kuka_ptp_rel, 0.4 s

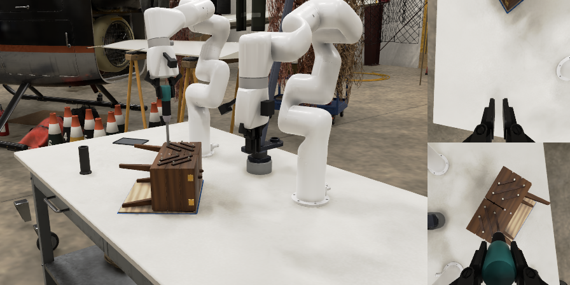R joints 9 -24 20 121 21 73 121, 372 -65 353, 4 25 -97, 99 -13 1, 37. L joints -18 -26 2 133 1 73 89, 393 425 281, 1 0 -100, -96 -27 -1, 12. Camera 1191 1366 635, -56 -78 -27, -81 58 -2

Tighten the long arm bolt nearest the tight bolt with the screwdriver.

R: PTP_REL {A1 -0.16, A2 0.16, A3 -0.21, A4 -2.25, A5 -0.31, A6 2.03, A7 0.45}
R: GRIP(27.0)
